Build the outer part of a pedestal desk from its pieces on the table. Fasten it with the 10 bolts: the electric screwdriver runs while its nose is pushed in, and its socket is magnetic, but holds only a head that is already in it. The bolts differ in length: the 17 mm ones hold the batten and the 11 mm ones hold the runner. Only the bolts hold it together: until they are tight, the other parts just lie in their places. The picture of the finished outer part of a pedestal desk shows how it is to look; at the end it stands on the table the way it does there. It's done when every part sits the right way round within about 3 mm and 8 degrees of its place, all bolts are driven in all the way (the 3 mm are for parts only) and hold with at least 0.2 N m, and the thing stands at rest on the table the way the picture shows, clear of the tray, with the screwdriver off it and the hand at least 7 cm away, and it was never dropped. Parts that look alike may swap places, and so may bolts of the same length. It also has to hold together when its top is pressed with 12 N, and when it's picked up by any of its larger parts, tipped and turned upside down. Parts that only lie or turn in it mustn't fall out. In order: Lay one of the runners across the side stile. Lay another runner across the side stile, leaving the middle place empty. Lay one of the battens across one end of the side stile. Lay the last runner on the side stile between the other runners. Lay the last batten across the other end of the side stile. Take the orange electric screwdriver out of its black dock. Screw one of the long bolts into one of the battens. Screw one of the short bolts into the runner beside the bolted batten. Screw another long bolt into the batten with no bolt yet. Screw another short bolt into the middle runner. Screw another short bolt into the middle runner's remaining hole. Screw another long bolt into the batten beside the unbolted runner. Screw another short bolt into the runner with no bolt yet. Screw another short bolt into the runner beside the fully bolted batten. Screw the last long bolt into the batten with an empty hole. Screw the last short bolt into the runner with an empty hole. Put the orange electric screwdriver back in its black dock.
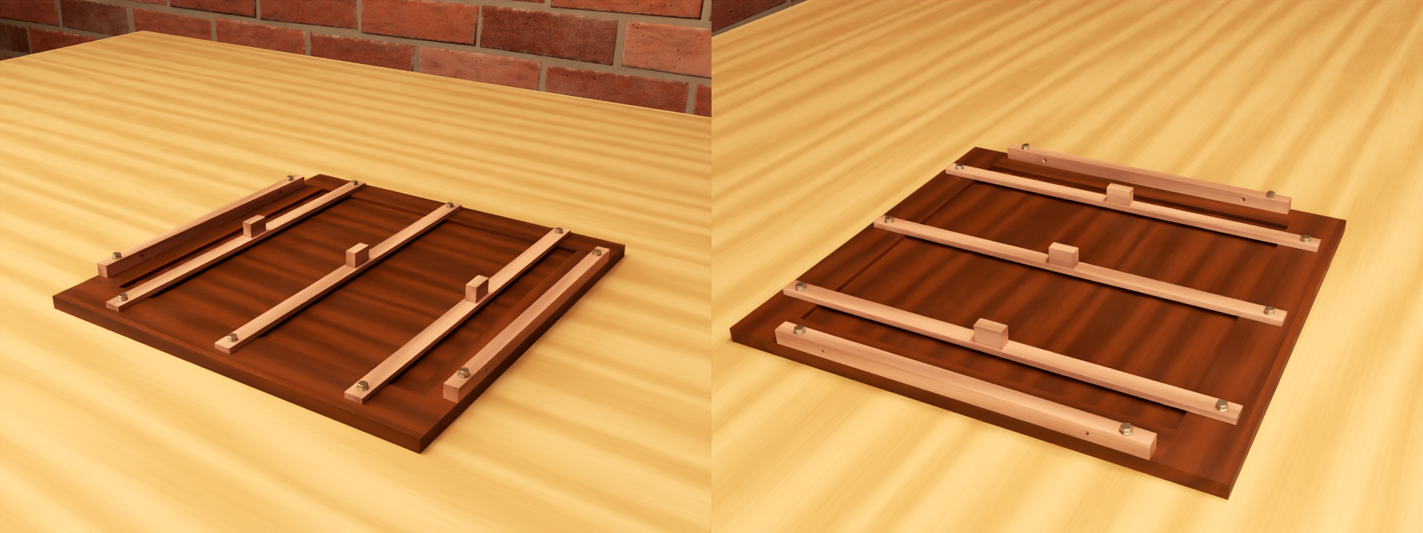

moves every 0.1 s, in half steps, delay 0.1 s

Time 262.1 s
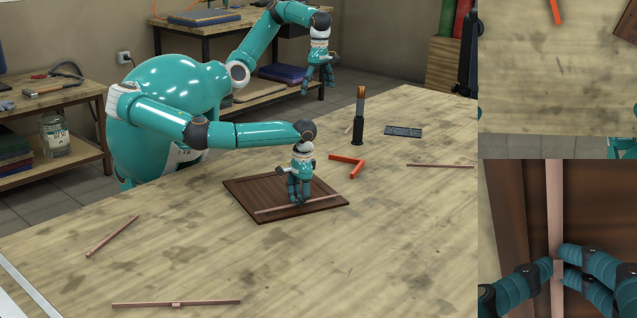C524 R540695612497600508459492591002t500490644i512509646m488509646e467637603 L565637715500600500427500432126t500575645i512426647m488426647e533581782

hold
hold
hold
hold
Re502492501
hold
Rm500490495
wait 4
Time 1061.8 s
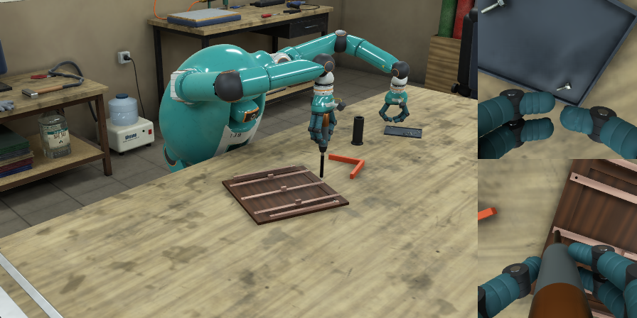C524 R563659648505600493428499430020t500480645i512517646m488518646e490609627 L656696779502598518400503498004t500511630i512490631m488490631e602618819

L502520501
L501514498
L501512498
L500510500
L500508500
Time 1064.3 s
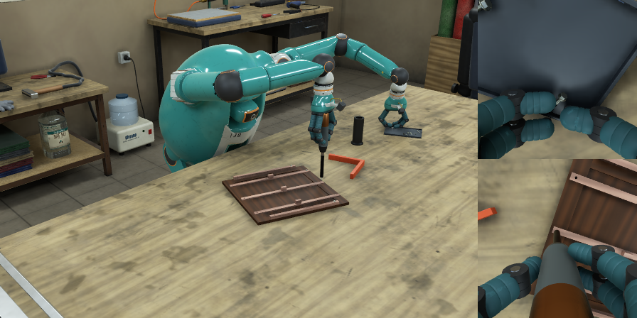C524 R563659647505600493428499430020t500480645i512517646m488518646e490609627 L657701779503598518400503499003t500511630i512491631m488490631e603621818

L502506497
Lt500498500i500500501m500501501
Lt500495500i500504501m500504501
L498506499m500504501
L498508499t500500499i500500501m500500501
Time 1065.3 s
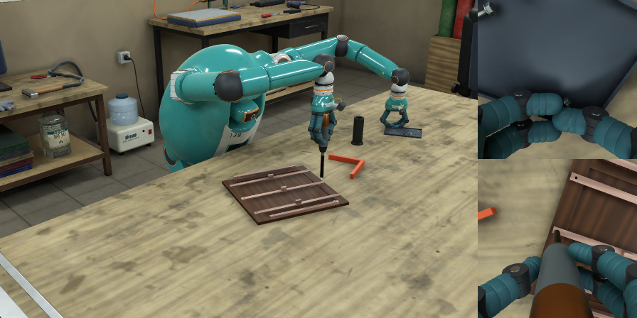C524 R563659647505600493428499430020t500480645i512517646m488518646e490609627 L657701779503598518400503499000t500505628i512495629m488496629e603623818

hold
hold
Li500501500
Lm500501500
hold
hold
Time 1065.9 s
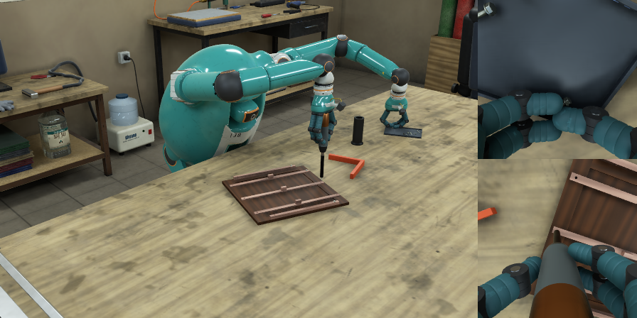C524 R563659647505600493428499430020t500480645i512517646m488518646e490609627 L657701779503598518400503499000t500505628i512496629m488496629e603623818

hold
hold
Rt500518493
hold
hold
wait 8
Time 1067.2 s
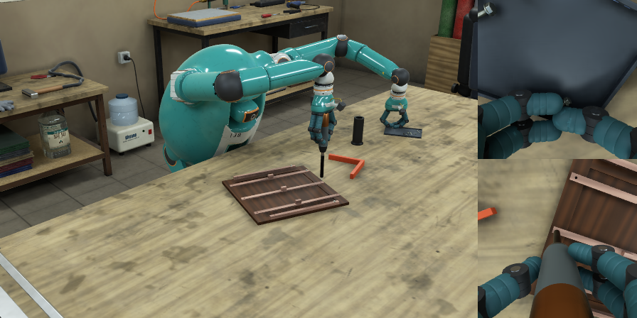C524 R563659647505600493428499430020t500480645i512517646m488518646e490609627 L657701779503598518400503499000t500505628i512496629m488496629e603623818

hold
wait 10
Rm500484494
hold
hold
hold
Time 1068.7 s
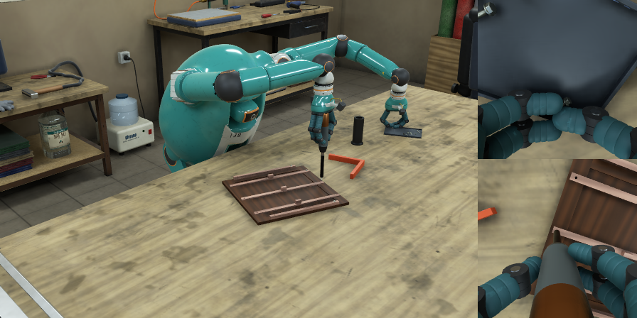C524 R563659647505600493428499430020t500480645i512517646m488518646e490609627 L657701779503598518400503499000t500505628i512496629m488496629e603623818

hold
Ri500488496
hold
hold
hold
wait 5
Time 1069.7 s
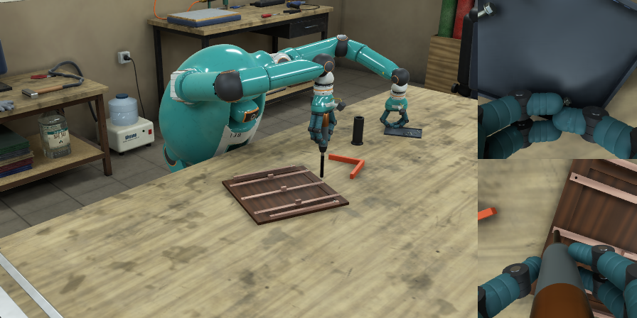C524 R563659647505600493428499430020t500480645i512517647m488518646e490609627 L657701779503598518400503499000t500505628i512496629m488496629e603623818

hold
hold
hold
hold
hold
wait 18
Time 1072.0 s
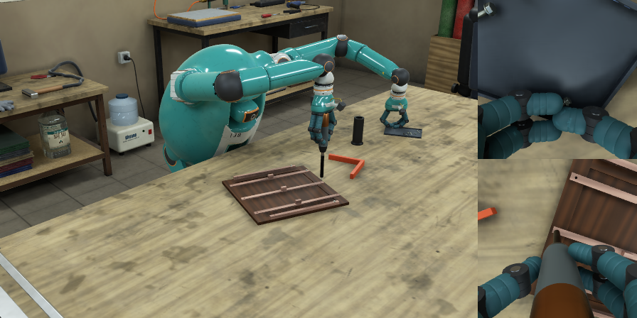C524 R563659647505600493428499430020t500480645i512517647m488518646e490609627 L657701779503598518400503499000t500505628i512496629m488496629e603623818

hold
hold
hold
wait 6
R500500500500500503500
R500504500
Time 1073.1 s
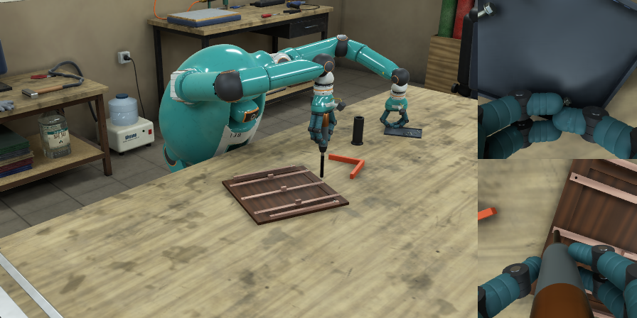C524 R563659647505600493428499430020t500480645i512517647m488518646e490609627 L657701779503598518400503499000t500505628i512496629m488496629e603623818

R501506498
R501508498
R501508498
R500506500
R500502500
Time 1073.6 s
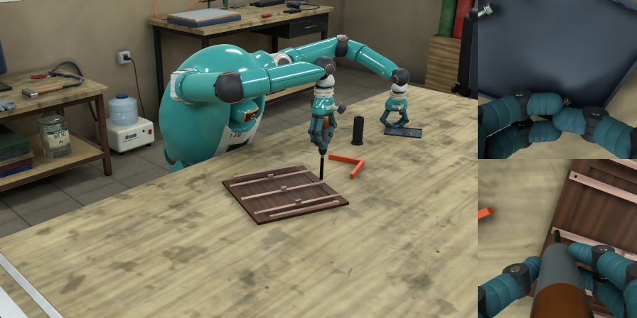C524 R563661647504600494428498430020t500480645i512517647m488518646e490610627 L657701779503598518400503499000t500505628i512496629m488496629e603623818

hold
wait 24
R502500501
hold
R503502500
R503502500
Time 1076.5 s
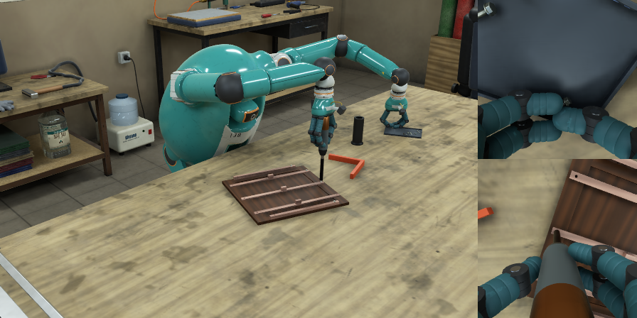C524 R563662647504600494428498430020t500480645i512517647m488518646e490611627 L657701779503598518400503499000t500505628i512496629m488496629e603623818

R502504501
hold
R499502502
hold
hold
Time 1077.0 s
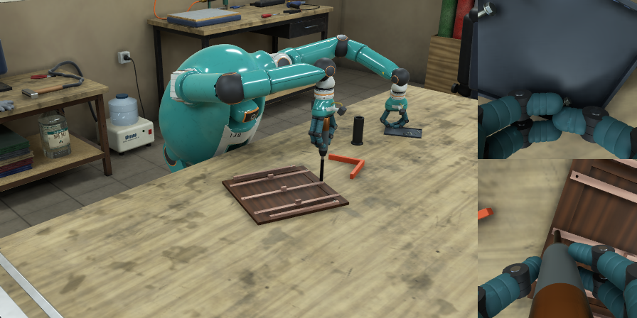C524 R563662647504600493428498430020t500480645i512517647m488518646e490611627 L657701779503598517400503499000t500505628i512496629m488496629e603623818

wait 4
R501506498
R501508498
hold
hold
R500506500
R499506502
R497506500
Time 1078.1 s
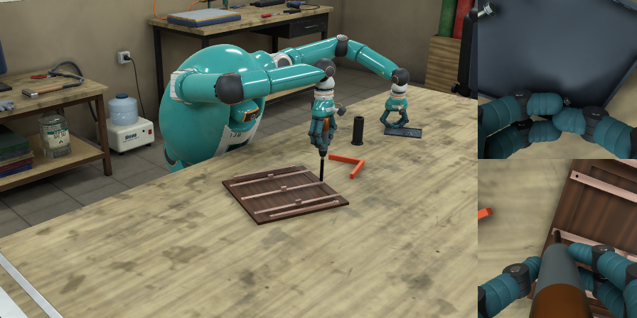C524 R563663647504600494428498430020t500480645i512517646m488518646e490611627 L657701779503598517400503499000t500505628i512496629m488496629e603623818

hold
hold
R501504498
hold
R501506498
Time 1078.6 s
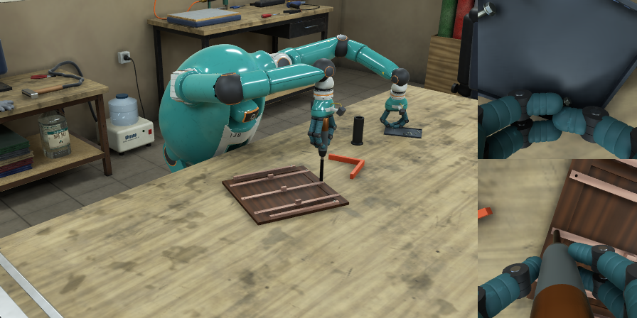C524 R563663647504600494428499430020t500480645i512517646m488518646e490611627 L657701779503598517400503499000t500505628i512496629m488496629e603623818

hold
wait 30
R502500501
R502492501
R500492500
hold
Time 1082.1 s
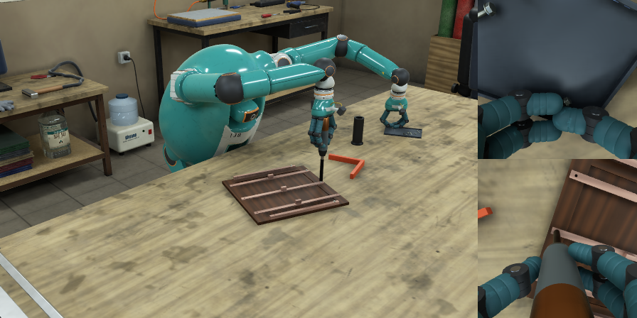C524 R563662647504600494428498430020t500480645i512517647m488518646e490611627 L657701779503598518400503499000t500505628i512496629m488496629e603623818

R499498502
R500502503
R502504501
R502504501
R500502500
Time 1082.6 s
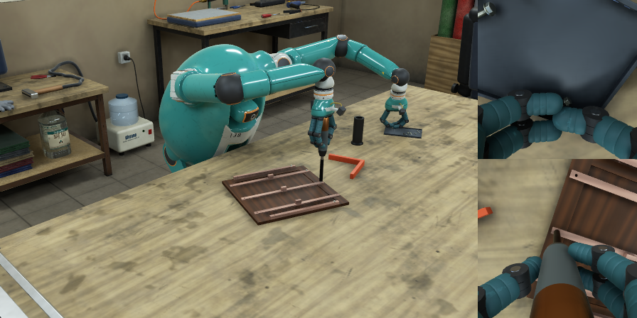C524 R563662647504600494428498430020t500480645i512517647m488518646e490611627 L657701779503598518400503499000t500505628i512496629m488496629e603623818

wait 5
R500504500t500522490i500484494m500481492
R501508498t500523489m500480492
R503510500i500483493
R502510501
R500510500
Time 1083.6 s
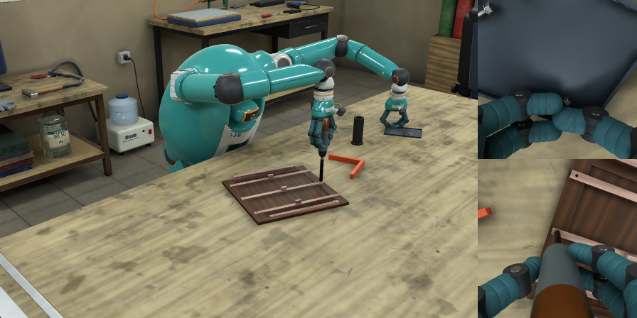C524 R563663647504600494428499430020t500481645i512517646m488518646e490611627 L657701779503598517400503499000t500505628i512496629m488496629e603623818

R500512500
hold
R498510499
R500512497
R501512498
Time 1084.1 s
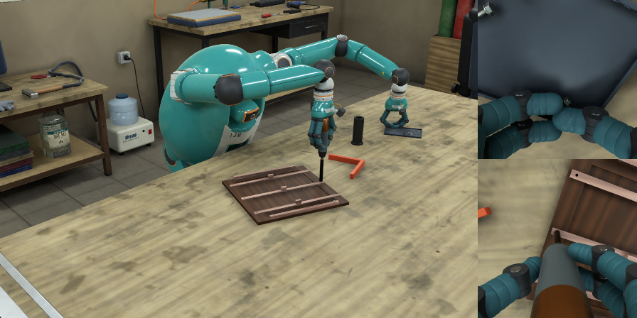C524 R562664647504600493428499430020t500481645i512517646m488518646e490612627 L657701779503598517400503499000t500505628i512495629m488496629e603623818

R502512501
R502512501
R500512500
hold
R500512500
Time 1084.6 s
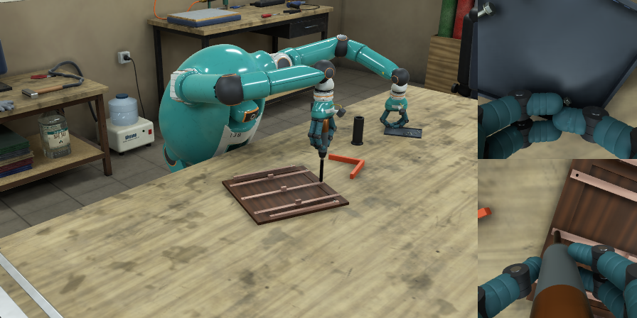C524 R563664647504600493428498430020t500481645i512517646m488518646e490612627 L657701779503598517400503499000t500505628i512495629m488496629e603623818

hold
hold
hold
hold
R500512500e504534495
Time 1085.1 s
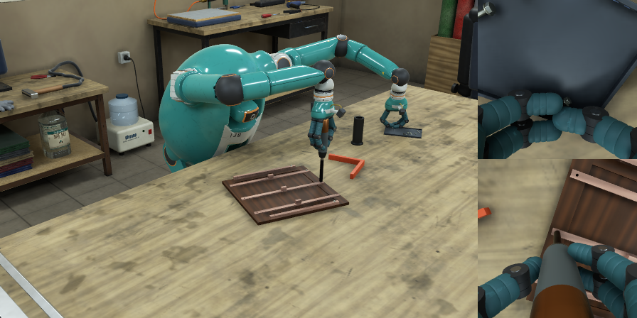C524 R563664647504600493428498430020t500481645i512517646m488518646e490612627 L657701779503598517400503499000t500505628i512495629m488496629e603623818

L497504500
R501512498 L497496500
Ri500482493m500482493 L500484500
L498468496498500503500
L493458485496500505500
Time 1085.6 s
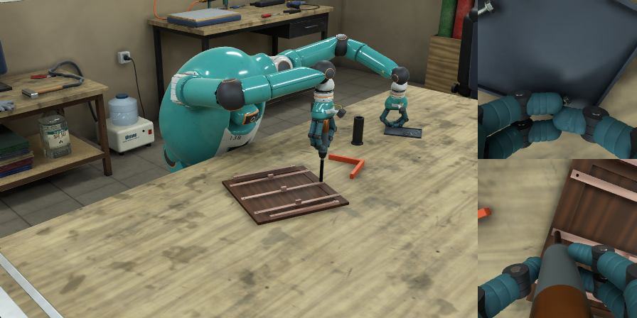C524 R563664647504600493428498430020t500481645i512517646m488518646e491616626 L657699779502598517400503499000t500505628i512495630m488496630e603622818

R498512499 L487460466494500508500
L479466450491500513500m500501500
R501514498 L475470440488500516500t500499500m500501500
L472474430485500517500m500501500
L472476423484500518500
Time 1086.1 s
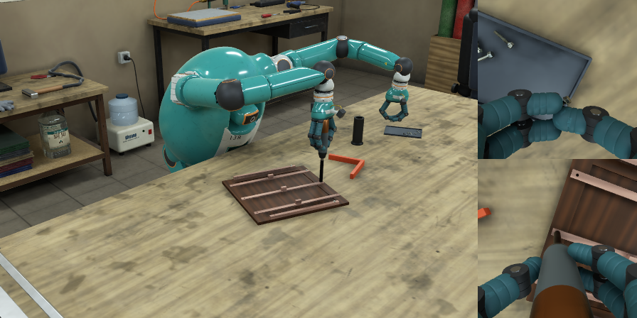C524 R563665647504600493428499430020t500481645i512517646m488518646e490616626 L651689767492599509400492499000t500505629i512495630m488496630e604623816

L470476419485500521500
L466478414483500520500
L465480413483500520500
L465482413482500521500
L464484417482500521500
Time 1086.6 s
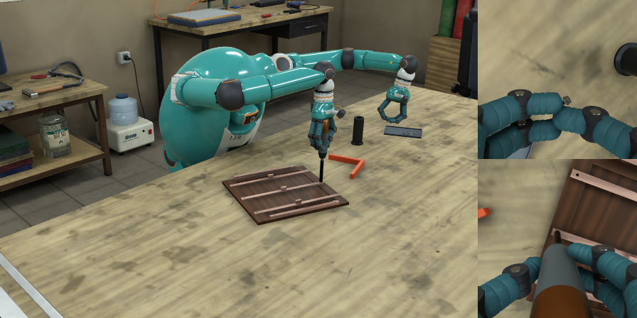C524 R563665647504600493428498430020t500481645i512517646m488518646e491616626 L641682744474596494404474502000t500505629i512495630m488496630e610634806

L458484422481500523500
L452482423481500523500
R498512499 L448478422480498520500
L446478424480498520500
R500514500 L439480431479500522500
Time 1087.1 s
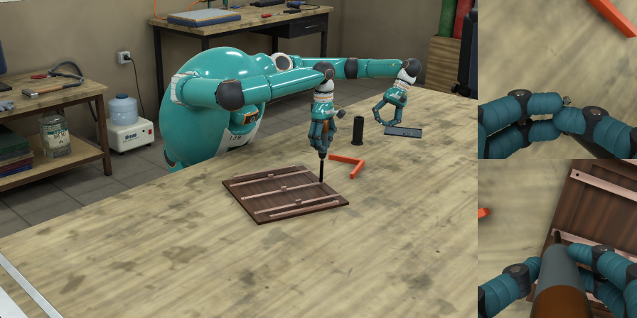C524 R563665647504600493428498430020t500481645i512517646m488518646e491616626 L628676722455586477411456508000t500505629i512495630m488496630e613642796

L431484435479500522500
L425488443481498523500
Rm500481493 L423490449481498523500e495524504
L421494452480498520500
R498512499i500483493 L419494451480498520500
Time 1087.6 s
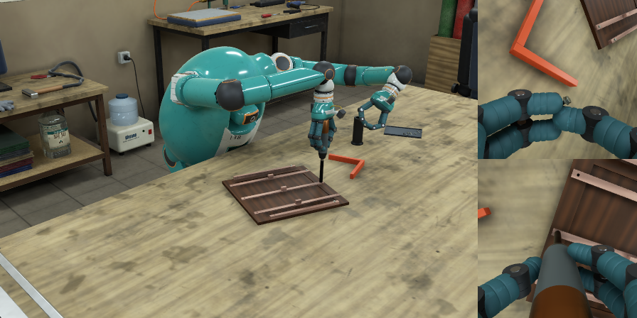C524 R563665648505600493429499430020t500481645i512516646m488519646e491616626 L607672706439570462421440517000t500505629i512495630m488496630e613649793

L418494453480500520500
L417494455480500520500
L417494457480498520500
L419494458480498520500
L430494464483498517500
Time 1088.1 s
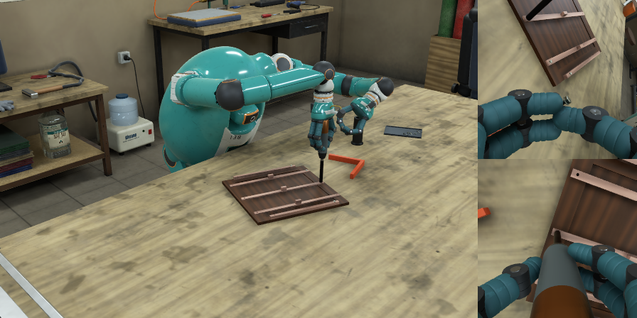C524 R563665648504600493428499430020t500481645i512517646m488518646e490616626 L584670693428549451433431528000t500505629i512496630m488496630e610659792

L441496469487498515500
L458498477490500510500
L473502486495500506500
L489502492498500503500
hold
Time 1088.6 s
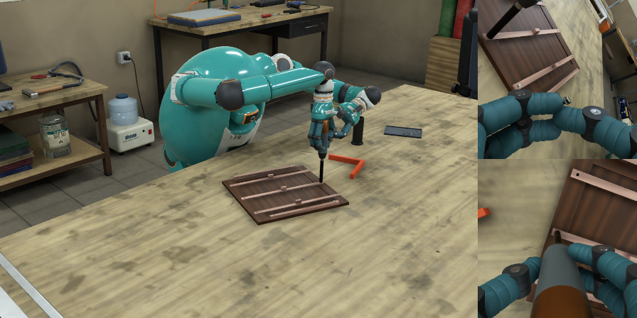C524 R563665648504600493428499430020t500481645i512517646m488518646e490616626 L571669687424537446440427534000t500505629i512496630m488496630e608668789

hold
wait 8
R498512496501500498500t500522491i500484494m500482494
R493508493505500494500t500520491i500485494m500483494
R482504487511500488500t500520492m500484495
R472504480517500480500t500519492i500486495
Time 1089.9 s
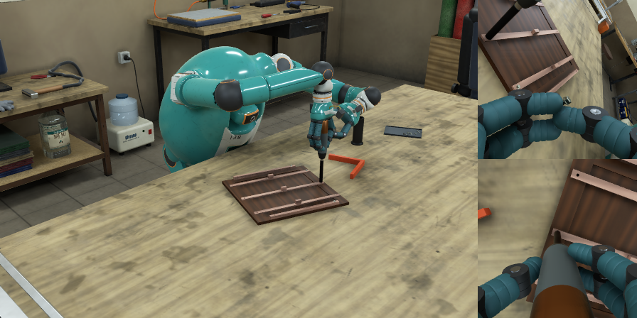C524 R562665647507600495428501430020t500481645i512517646m488519646e488616625 L571669687424537446441427534000t500505629i512496630m488496630e607668789

R464506474520500472500m500485495
R461512472523500468500t500518493
R460518471525500469500
R461520472525500469500i500487495 L500500500
R469516478520500472500
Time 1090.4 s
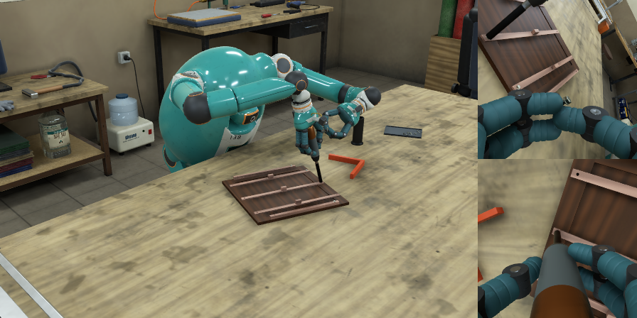C524 R553666641531594512432531433020t500480645i512517646m488519646e464623615 L571669686424537446441427534000t500505629i512496630m488496630e607668789

R479504482514500481500
R489482492509500487500
R496452505m500485495
R500434524501502498500
R500428547500506500500
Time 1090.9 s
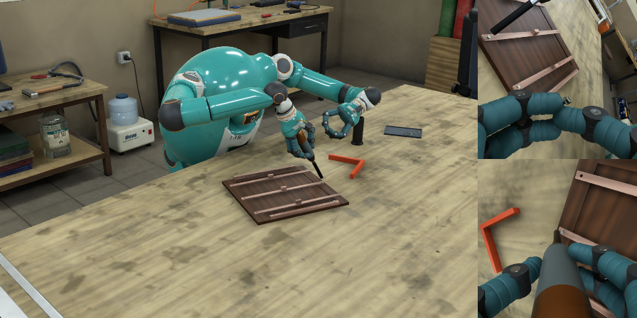C524 R549663638546586523439549438020t500481645i512517646m488519646e449626614 L571669686424537446441427534000t500505629i512496630m488496630e607668789

R500428562500510500500
R501426567500510500500e524456508
R501424567501510498500
R498426570501510498500t500517493
R498430575501510498500
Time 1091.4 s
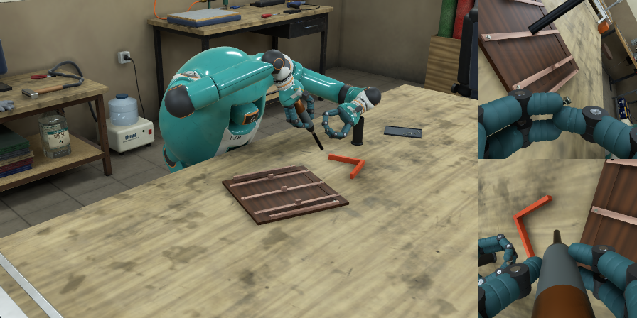C524 R549643654548585519434550443020t500481645i512517646m488519646e455616616 L571669686424537446441427534000t500505629i512496630m488496630e607668789

R496438576500508500500
R500454572500508500500
R504476562501508498500
R508494547
R507508525
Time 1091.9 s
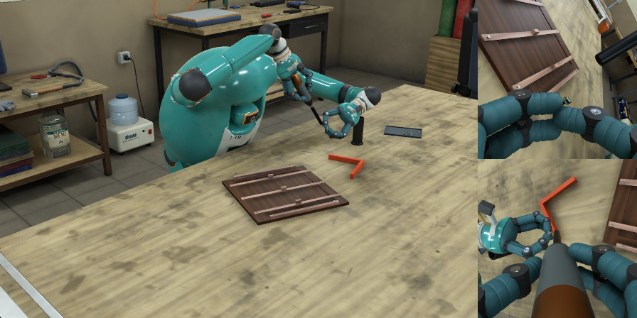C524 R549629673551585515430551449020t500481645i512517646m488519646e465605620 L571668687424537446441427534000t500505629i512496630m488496630e607668789

R505510511
R500506503
R500500500
hold
hold
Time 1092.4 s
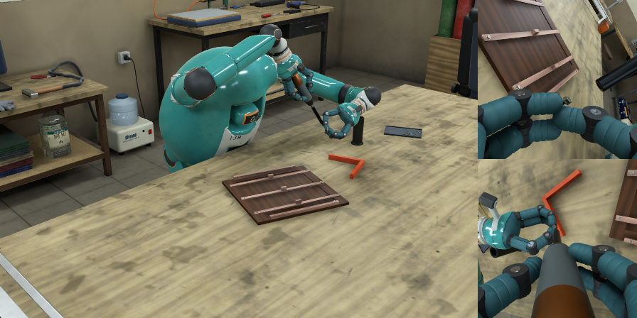C524 R550631677551585515430551450020t500481645i512517646m488519646e468605620 L571669686424537446441427534000t500505629i512496630m488496630e607668789

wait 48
Rm500484494
hold
hold
hold
hold
hold
hold
hold
hold
hold
hold
hold
Ri500487496
hold
hold
hold
Ri500487495
hold
hold
hold
hold
R502498501500502503500
R508496503500502507500
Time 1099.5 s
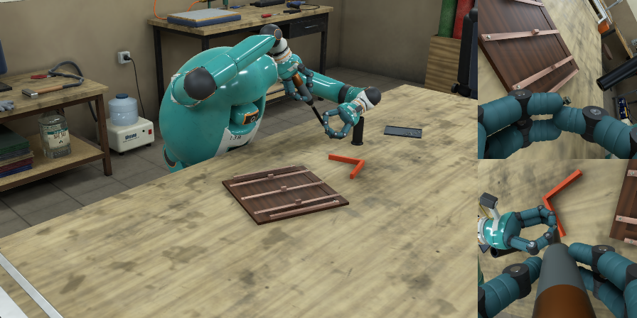C524 R550631677551585515430551450020t500481645i512517646m488519646e468605620 L571669686424537446441427534000t500505629i512496630m488496630e607668789

R518494506498502513500e533482516
R530494507499506519500 Le503494502
R537492507500506524500
R539492508498506526500
R536496509498506523500
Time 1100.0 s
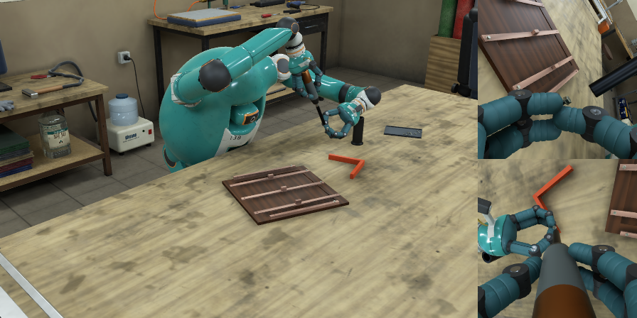C524 R557629678536592513420538453020t500481645i512517646m488519646e479601625 L571668686424537446440427534000t500505629i512496630m488496630e608667789

R527496507498504516500
R515498503499502509500
hold
R500498500
hold
hold
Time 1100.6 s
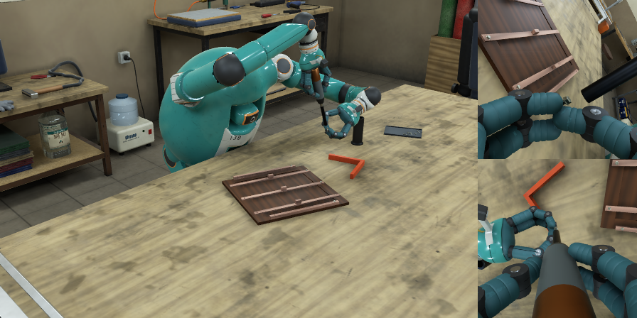C524 R562629679527596511416529455020t500481645i512517646m488519646e489598632 L571669686424537446441427534000t500505629i512496630m488496630e608668789

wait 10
R500498500
hold
hold
hold
hold
hold
hold
hold
hold
hold
L499498502
L496494502
L495492504
L496490502
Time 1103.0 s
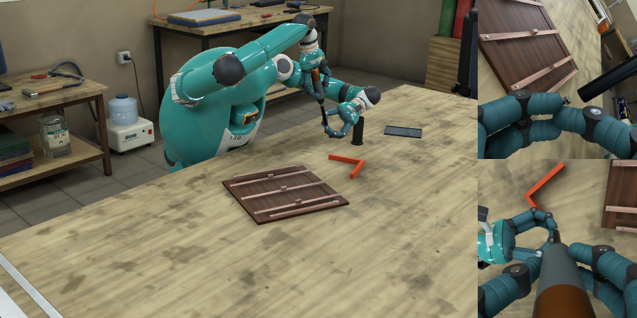C524 R562629679527596511416529455020t500481645i512517646m488519646e489598632 L571668687424537446441427534000t500505629i512496630m488496630e608667790

L497492500
L498494499
L498496499
L498496499
hold
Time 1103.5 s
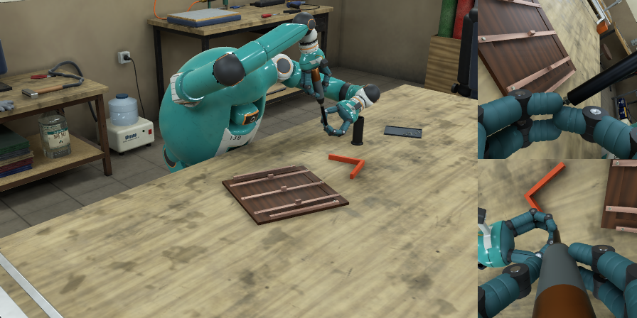C524 R562629679527596511416529455020t500481645i512517646m488519646e489598632 L570666687424537446441427534000t500505629i512496630m488496630e608667789

L500498503
L499498504
hold
L497500498
L499500494
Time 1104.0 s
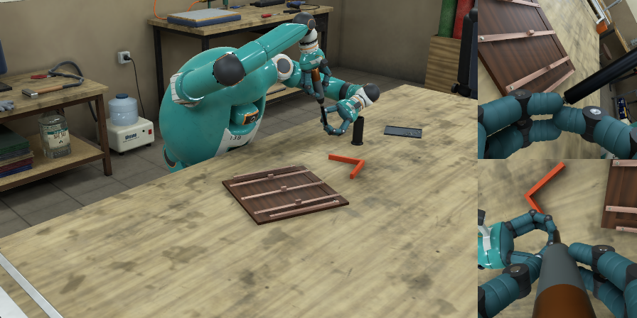C524 R562629679527596511416529455020t500481645i512517646m488519646e489598632 L570666687424537446441427534000t500505629i512496630m488496630e608666790

L501500496
L504498498
hold
L500498503
hold
